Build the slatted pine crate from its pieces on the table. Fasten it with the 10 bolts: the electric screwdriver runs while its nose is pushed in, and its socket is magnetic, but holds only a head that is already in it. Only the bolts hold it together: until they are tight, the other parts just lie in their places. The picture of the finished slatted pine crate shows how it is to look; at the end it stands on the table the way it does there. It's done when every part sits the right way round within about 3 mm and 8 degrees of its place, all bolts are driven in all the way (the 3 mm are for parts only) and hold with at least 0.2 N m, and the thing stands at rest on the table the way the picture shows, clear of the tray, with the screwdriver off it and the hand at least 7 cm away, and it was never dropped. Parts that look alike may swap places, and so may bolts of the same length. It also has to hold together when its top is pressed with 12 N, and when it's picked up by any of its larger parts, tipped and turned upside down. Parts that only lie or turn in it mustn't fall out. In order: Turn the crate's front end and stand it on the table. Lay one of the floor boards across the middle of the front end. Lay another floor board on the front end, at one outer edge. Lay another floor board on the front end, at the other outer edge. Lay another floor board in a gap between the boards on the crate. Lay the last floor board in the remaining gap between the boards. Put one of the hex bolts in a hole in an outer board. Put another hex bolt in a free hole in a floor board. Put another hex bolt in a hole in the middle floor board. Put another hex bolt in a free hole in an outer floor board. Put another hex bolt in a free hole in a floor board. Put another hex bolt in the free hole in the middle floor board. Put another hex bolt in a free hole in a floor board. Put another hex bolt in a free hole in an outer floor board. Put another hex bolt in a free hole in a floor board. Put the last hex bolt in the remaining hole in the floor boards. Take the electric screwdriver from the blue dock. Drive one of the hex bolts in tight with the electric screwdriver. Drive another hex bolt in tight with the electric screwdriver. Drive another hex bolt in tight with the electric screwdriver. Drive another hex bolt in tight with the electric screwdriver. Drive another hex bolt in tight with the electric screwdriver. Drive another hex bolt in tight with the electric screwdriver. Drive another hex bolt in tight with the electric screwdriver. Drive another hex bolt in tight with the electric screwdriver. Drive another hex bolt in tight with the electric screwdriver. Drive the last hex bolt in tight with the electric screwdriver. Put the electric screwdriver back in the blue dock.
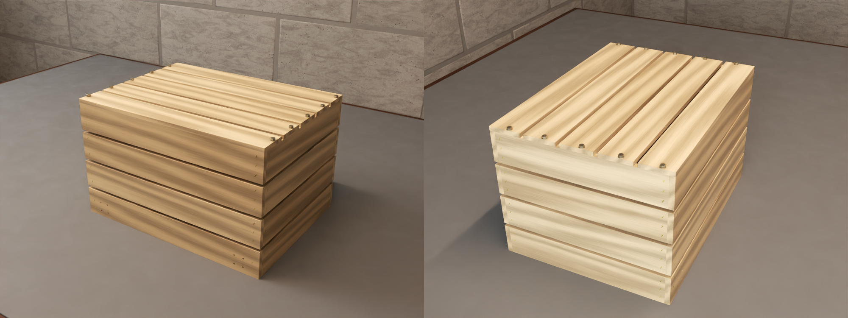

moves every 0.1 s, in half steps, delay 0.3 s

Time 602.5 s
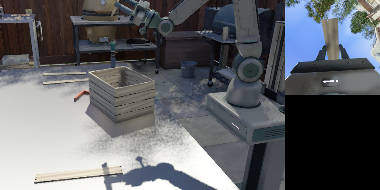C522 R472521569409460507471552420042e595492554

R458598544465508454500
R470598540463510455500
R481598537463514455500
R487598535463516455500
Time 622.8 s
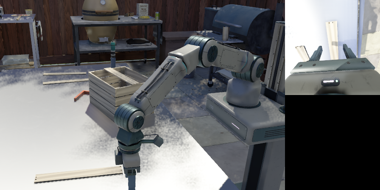C522 R496650432501600499519499402070e552554489

hold
hold
hold
hold
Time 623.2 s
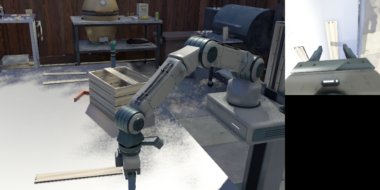C522 R496652432501600499519499402070e552555489

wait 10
R500502500500500500492
R498512501
R497526500
R493540498
R494548495
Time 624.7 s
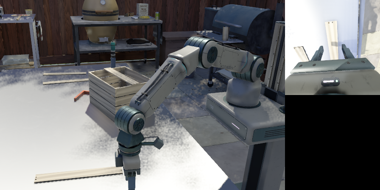C522 R496652432501600499519499402062e552555489

R496542498
R499530498
R500518500
R500514500
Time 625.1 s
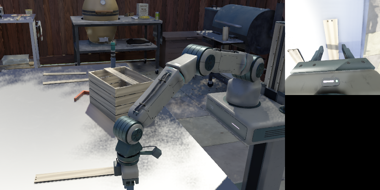C522 R495661432501600499519499402062e551561488

R500508500
R500504500
hold
R500502500500500500460
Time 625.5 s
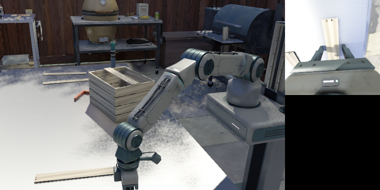C522 R495665432501600499519499402062e550565487

R500502500500500500460
R500500500500500500460
R500500500500500500490
R500500500500500500490
R500500500500500500490
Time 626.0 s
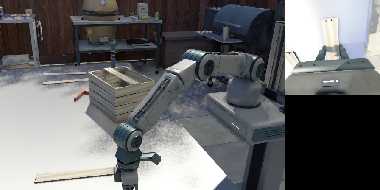C522 R495665432501600500519499402042e550566487

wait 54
R500498500
R500488500
R501474504
R499454516500502500500
R499440531500508500500
R497436555500514500500
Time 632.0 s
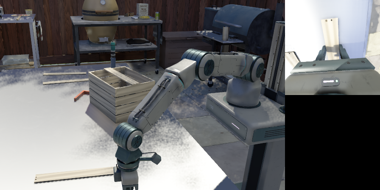C522 R495664431501600500519499402042e550565487

R495440576500518500500
R494438588500520500500
R495436589500520500500
R497436588500520500500
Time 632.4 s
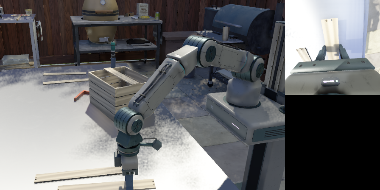C522 R495655436500600499515499401042e551552491

R497436588502520499500
R495436589502520499500
R494436588502520499500
R495438586500520500500
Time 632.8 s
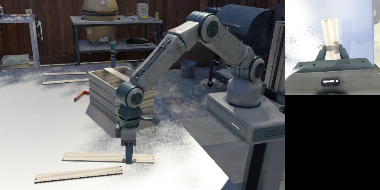C522 R494640457500600499499499400042e554534502

R495442586500520500500
R497444588502520499500
R497448588502520499500
R494452590500522500500
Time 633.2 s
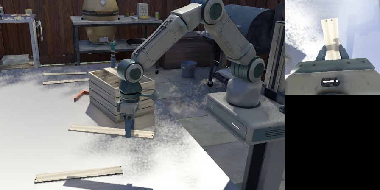C522 R494626476500600499484499401042e559520513

R492454594500522500500
R492460599500522500500
R495468602502522499500
R493474606502522499500
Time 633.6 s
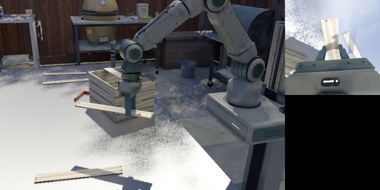C522 R493615495500600499468499405042e564511523

R492482609500520500500
R495488609500520500500
R498494610500522500500
R496498606500522500500
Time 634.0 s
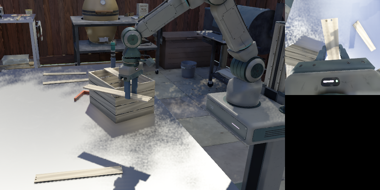C522 R492607517500600499453499412042e567506532

R494504608503520500500
R490508606503520500500
R490508606500520500500
R493510606500520500500
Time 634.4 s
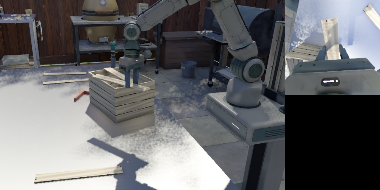C522 R491606541500600498440499420042e568504541

R496510606501520502500
R497510605501520502500
R498510600500518500500
R496518581500516500500
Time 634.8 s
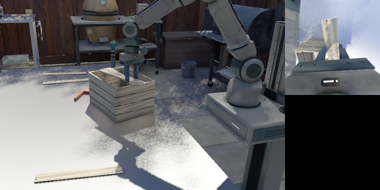C522 R490608564500600499428499430042e565505548

R496528554502512499500
R497530525
R499526508501502502500
R501520502
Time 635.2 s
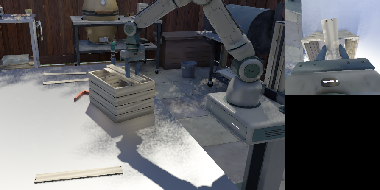C522 R490611585500600499420499441042e561508555

R502514499
R500510497
R502508499
hold
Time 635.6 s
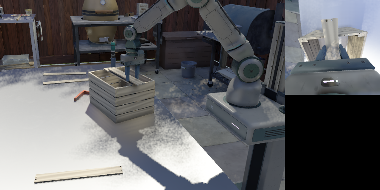C522 R490616588499600500418499443042e558511557

hold
hold
hold
hold
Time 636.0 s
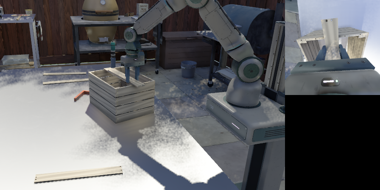C522 R490618588499600500418499443042e557511557

hold
hold
R500502500500500500514
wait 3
R500500500500500500506
R502494499
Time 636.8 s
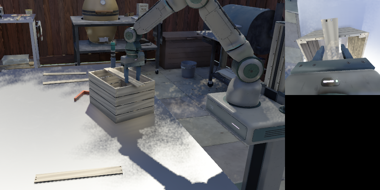C522 R490618588499600499418499443056e557511557

R503484498503500500500
R511478484512500509500
R522480466523500517500
R534486452534500525500
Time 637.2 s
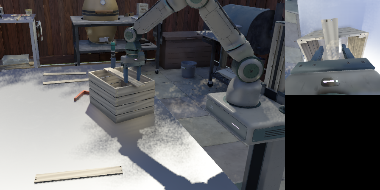C522 R490617588499600500418499443062e557511557

R542494446542500528500e574462419
R536498452542500528500e562476423
R525502466535500526500e543492427
R515504476530500523500
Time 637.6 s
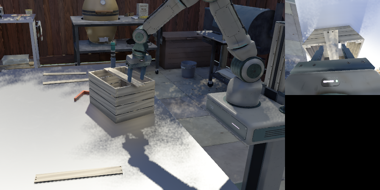C522 R495614580486597519418499443062e567504547

R513506480529500521500e518524391
R512506483531500521500
R512508489533502523500
R507506490534500525500
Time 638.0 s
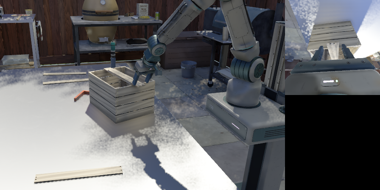C522 R500614574471587541418500443062e577502530

R506506491535500526500
R505506494535500526500
R504506495535500526500
R505508496535500526500
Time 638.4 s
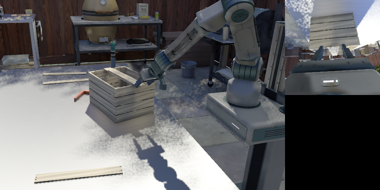C522 R502616571457566561418500443062e580517497

R505510496535500526500
R503508498533500523500
R502506499529500521500
R500506497523500517500
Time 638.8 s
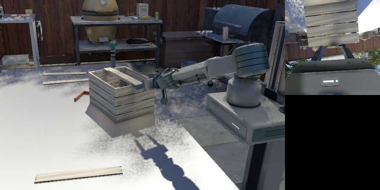C522 R503617569447539575418499443062e587555466

R502506496520500513500
R503504498514500509500
R504502499512500509500
R502502499509500506500
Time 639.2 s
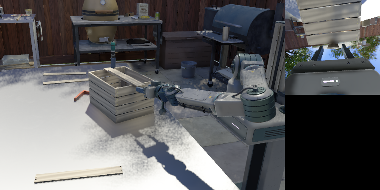C522 R503618568443515581418499442062e596589459

R500502497508500504500e507524502
R500502497505500504500
R500500497505500504500
hold
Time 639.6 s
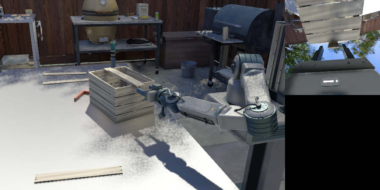C522 R504619568443506582418500442062e601602459

R498500501502500503500
R498500501
R500502500
hold
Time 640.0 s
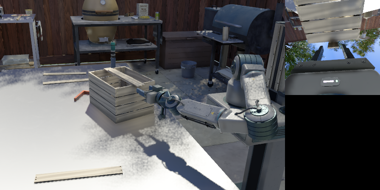C522 R504619568442502582418500442062e602605460

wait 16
R498500501
R493500508
R486500518
R477500530502500499500
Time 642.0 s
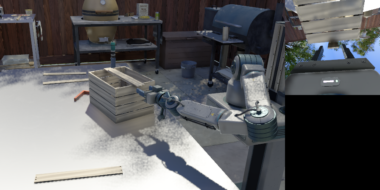C522 R504619568442501582418499442062e602606460

R473502533
R476502528
R482502519
R490500513
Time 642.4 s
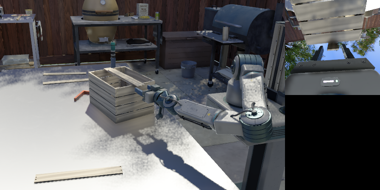C522 R501619571443501582418500443062e597609461

R493500510
hold
R497500502
R498500501501500502460
